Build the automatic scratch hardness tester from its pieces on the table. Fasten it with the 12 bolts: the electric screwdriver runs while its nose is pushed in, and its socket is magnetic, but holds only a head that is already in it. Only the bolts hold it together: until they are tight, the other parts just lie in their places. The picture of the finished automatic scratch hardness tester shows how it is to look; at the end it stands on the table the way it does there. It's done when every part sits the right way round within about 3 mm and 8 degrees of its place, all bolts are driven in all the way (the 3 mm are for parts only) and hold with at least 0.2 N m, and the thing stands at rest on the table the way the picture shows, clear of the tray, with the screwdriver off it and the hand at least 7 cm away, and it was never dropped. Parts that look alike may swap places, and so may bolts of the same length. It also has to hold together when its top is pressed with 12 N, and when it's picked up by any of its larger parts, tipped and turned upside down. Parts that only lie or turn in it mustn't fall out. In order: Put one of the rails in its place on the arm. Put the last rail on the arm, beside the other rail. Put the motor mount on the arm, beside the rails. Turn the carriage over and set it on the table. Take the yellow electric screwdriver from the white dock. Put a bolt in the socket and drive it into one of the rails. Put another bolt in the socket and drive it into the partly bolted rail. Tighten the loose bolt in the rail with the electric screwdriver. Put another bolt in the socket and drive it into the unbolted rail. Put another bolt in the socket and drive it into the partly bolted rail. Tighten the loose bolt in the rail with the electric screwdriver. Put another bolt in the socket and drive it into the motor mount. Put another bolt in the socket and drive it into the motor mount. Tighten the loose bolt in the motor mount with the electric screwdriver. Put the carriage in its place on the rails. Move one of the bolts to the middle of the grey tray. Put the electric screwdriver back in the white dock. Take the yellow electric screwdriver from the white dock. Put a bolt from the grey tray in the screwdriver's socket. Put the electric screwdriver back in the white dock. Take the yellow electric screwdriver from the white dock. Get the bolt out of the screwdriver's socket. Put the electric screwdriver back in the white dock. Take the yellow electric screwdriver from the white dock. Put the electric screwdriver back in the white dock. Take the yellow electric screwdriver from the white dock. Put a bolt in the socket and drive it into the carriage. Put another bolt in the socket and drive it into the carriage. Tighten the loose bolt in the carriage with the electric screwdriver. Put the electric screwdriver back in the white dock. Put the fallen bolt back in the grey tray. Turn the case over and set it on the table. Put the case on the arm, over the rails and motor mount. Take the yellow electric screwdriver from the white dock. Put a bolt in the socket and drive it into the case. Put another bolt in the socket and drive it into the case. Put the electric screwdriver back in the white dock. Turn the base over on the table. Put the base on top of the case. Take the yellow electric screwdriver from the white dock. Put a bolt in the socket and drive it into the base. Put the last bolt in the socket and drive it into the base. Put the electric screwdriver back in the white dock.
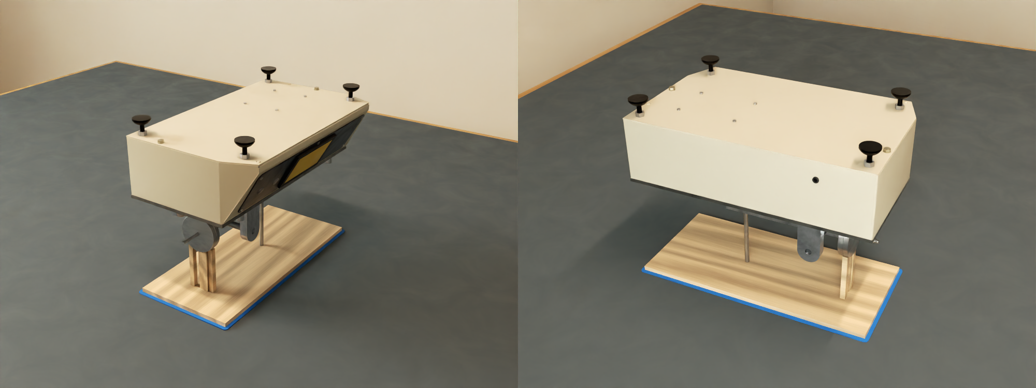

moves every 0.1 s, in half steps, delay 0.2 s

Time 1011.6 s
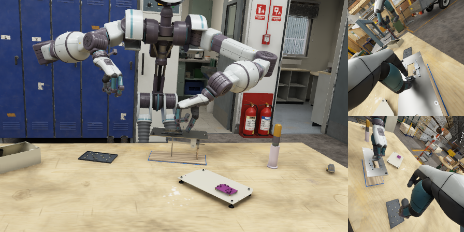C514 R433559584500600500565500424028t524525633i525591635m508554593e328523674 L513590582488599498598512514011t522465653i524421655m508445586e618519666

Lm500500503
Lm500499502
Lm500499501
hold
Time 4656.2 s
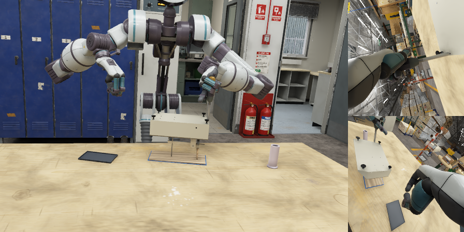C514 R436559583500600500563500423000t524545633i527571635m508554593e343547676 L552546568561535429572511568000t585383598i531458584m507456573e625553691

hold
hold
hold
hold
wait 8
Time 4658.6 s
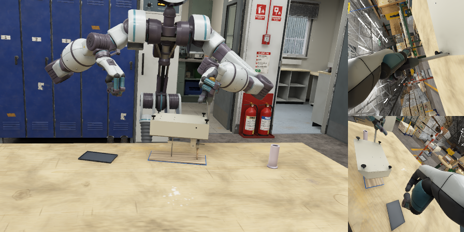C514 R436559583500600500563500423000t524545633i527571635m508554593e343547676 L551547568561535429572511568000t585383598i531458584m507456573e624554692

hold
L500506498
hold
L502506500
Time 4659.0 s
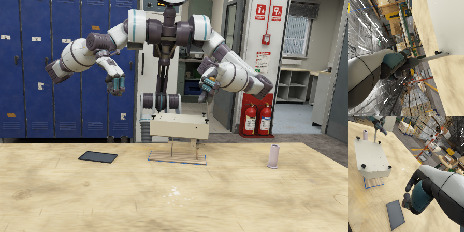C514 R436559583500600500563500423000t524545633i527571635m508554593e343547676 L551547568561535429572511568000t585383598i531458584m507456573e624554692

L500504500
hold
L501504496
L503506496
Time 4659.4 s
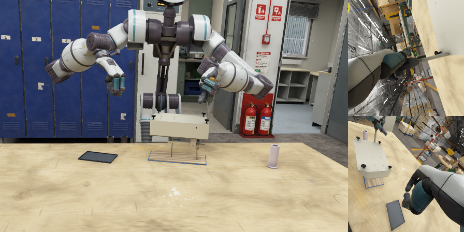C514 R436559583500600500563500423000t524545633i527571635m508554593e343547676 L551547568561535429572511568000t585383598i531458584m507456573e624554692

hold
L502506500
hold
hold
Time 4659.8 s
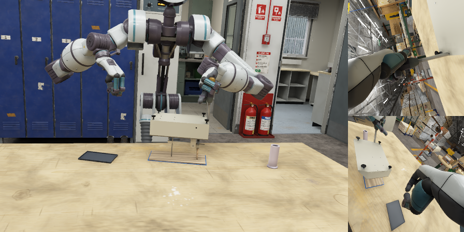C514 R436559583500600500563500423000t524545633i527571635m508554593e343547676 L551547567561535429572511568000t585383598i531458584m507456573e624554691

hold
hold
L500506498
hold
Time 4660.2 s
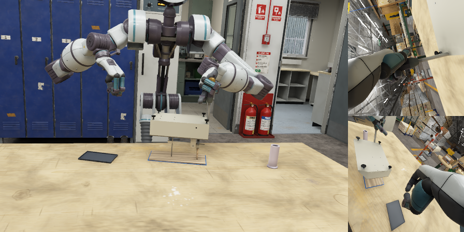C514 R436559583500600500563500423000t524545633i527571635m508554593e343547676 L551547568561535429572511568000t585383598i531458584m507456573e624554692

hold
hold
hold
hold
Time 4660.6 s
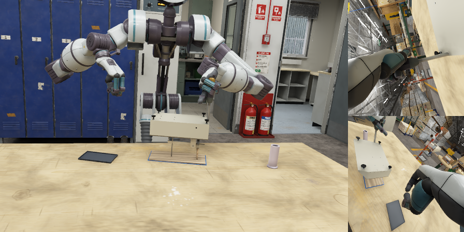C514 R436559583500600500563500423000t524545633i527571635m508554593e343547676 L551547568561535429572511568000t585383598i531458584m507456573e624554692

hold
hold
hold
hold
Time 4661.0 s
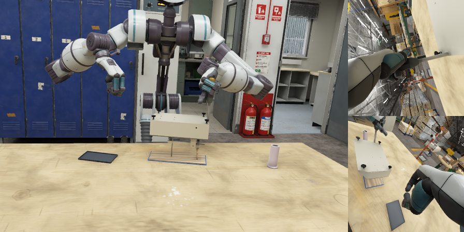C514 R436559583500600500563500423000t524545633i527571635m508554593e343547676 L551547567561535429572511568000t585383598i531458584m507456573e624554692

hold
hold
L500504500
hold
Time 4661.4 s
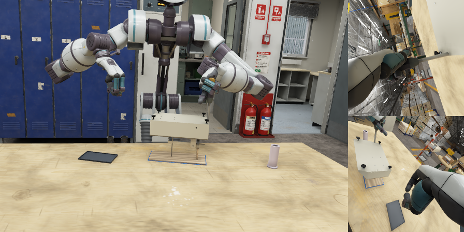C514 R436559583500600500563500423000t524545633i527571635m508554593e343547676 L551547567561535429572511568000t585383598i531458584m507456573e624554692

hold
hold
hold
hold
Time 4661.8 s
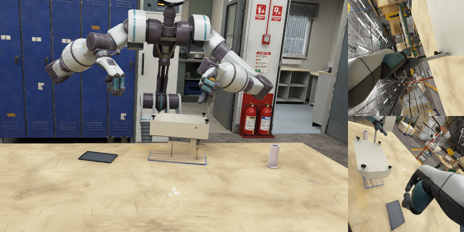C514 R436559583500600500563500423000t524545633i527571635m508554593e343547676 L551547568562535429572511568000t585383598i531458584m507456573e624554692

hold
hold
hold
hold
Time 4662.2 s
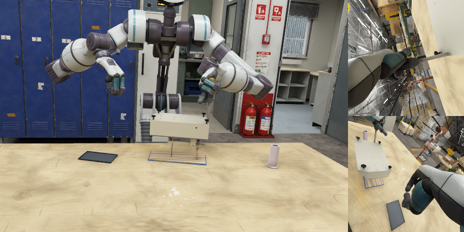C514 R436559583500600500563500423000t524545633i527571635m508554593e343547676 L551547568562535429572511568000t585383598i531458584m507456573e624554692

hold
hold
hold
hold
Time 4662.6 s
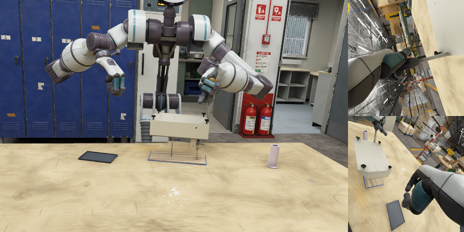C514 R436559583500600500563500423000t524545633i527571635m508554593e343547676 L551547568562535429572511568000t585383598i531458584m507456573e624554692

hold
hold
L500506498
L502508498
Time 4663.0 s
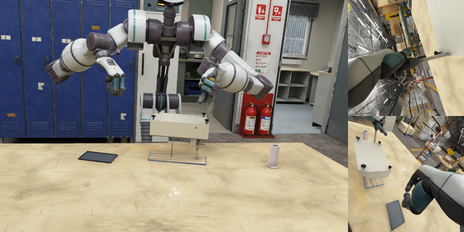C514 R436559583500600500563500423000t524545633i527571635m508554593e343547676 L551547568562535429572511568000t585383598i531458584m507456573e624554692

L502510498
hold
hold
hold
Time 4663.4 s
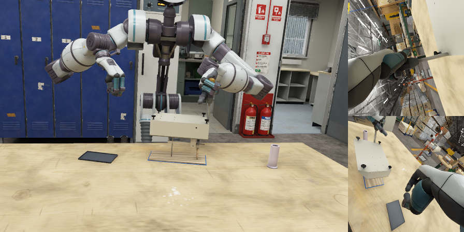C514 R436559583500600500563500423000t524545633i527571635m508554593e343547676 L551548568561535429572511568000t585383598i531458584m507456573e624554692

hold
hold
Li500499495
hold
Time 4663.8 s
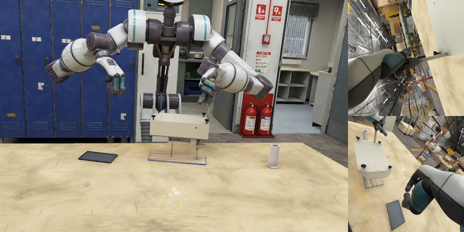C514 R436559583500600500563500423000t524545633i527571635m508554593e343547676 L551548567562535429572511568000t585383598i531458584m507456572e624554692

hold
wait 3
L500502500
L500496498500500500500
L500494498
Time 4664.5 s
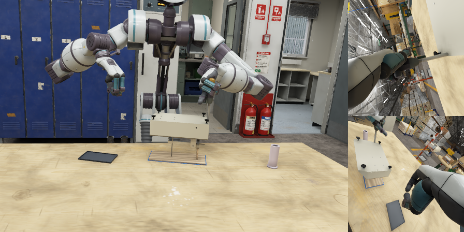C514 R436559583500600500563500423000t524545633i527571635m508554593e343547676 L551548567561535429572511568000t585383598i531458584m507456573e624554692

hold
L500496500
hold
hold
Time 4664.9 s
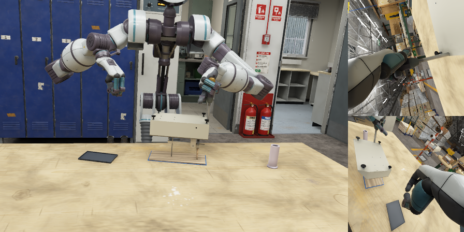C514 R436559583500600500563500423000t524545633i527571635m508554593e343547676 L551547567561535429572511568000t585383598i531458584m507456573e624554691

hold
hold
hold
hold
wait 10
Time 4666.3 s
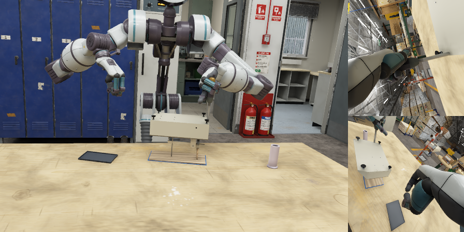C514 R436559583500600500563500423000t524545633i527571635m508554593e343547676 L551547567562535429572511568000t585383598i531458584m507456573e624554691

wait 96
L502496500
L502490502
L500480502e507486493
L500472502
L498468502
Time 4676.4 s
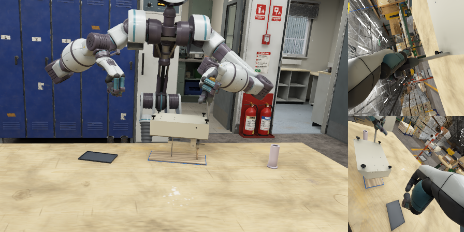C514 R436559583500600500563500423000t524545633i527571635m508554593e343547676 L552546567562535429572511568000t585383598i531458584m507456573e624554691

L498464500502500502500
L500468500
L500480502
L500490502
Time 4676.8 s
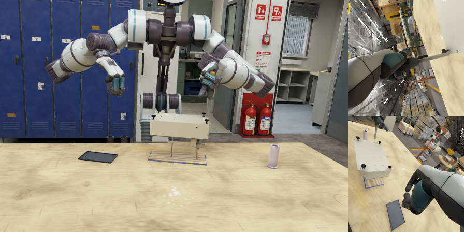C514 R436559583500600500563500423000t524545633i527571635m508554593e343547676 L551539567561535429572511568000t585383598i531458584m507456573e625550689

hold
hold
hold
hold
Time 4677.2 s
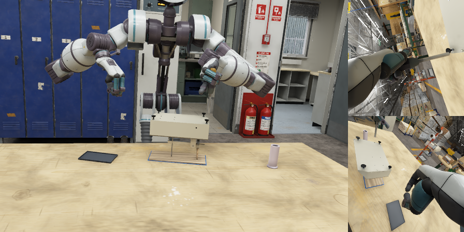C514 R436559583500600500563500423000t524545633i527571635m508554593e343547676 L552537568561535429572511568000t585383598i531458584m507456573e625549688

hold
L500498500
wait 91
L508498501
L518494501
L543500499502498500500
L569508499502496500500
L589520499502494502500e546474554
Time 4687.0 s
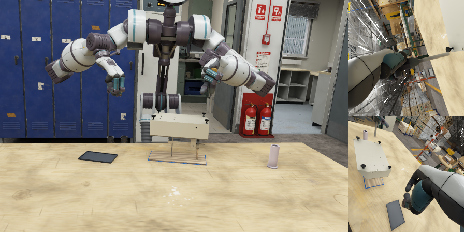C514 R436559583500600500563500423000t524545633i527571635m508554593e343547676 L553536568561535429572511568000t585383598i531458584m507456573e626549689

L598528498500494502500
L604532497500494500500
L606532498500494500500
L606532500502494500500e539470559
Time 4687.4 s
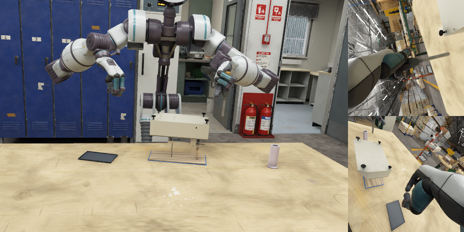C514 R436559583500600500563500423000t524545633i527571635m508554593e343547676 L570540567564535432570511571000t585383598i531458584m507456573e635544699

L603534503502494502500
L603532501500494502500e530470552
L605532501500494500500
L606530500500492500500
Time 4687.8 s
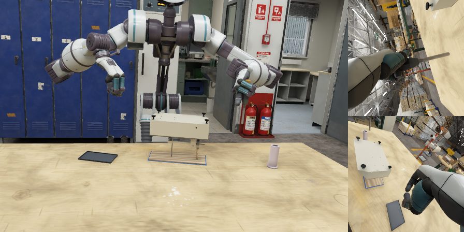C514 R436559583500600500563500423000t524545633i527571635m508554593e343547676 L593547567567536435566511574000t585383598i531458584m507456573e642539712

L602534499502492500500
L594534498502494502500
L586534496500496502500e510486524
L563532496500496500500
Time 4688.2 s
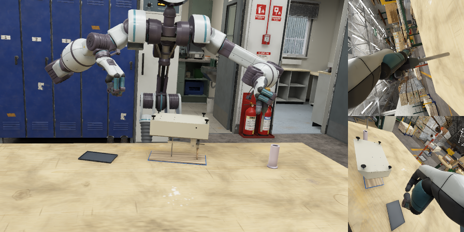C514 R436559583500600500563500423000t524545633i527571635m508554593e343547676 L615555567570536439562511578000t585383598i531458584m507456573e647534721

L541524499
L518514501
hold
hold
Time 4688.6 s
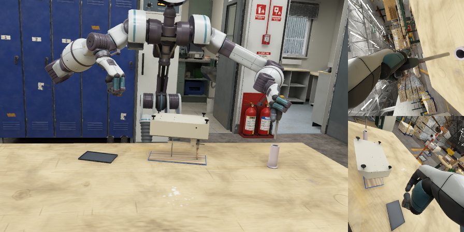C514 R436559583500600500563500423000t524545633i527571635m508554593e343547676 L629561566572536440560511579000t585383598i531458584m507456573e648533725

hold
hold
hold
hold
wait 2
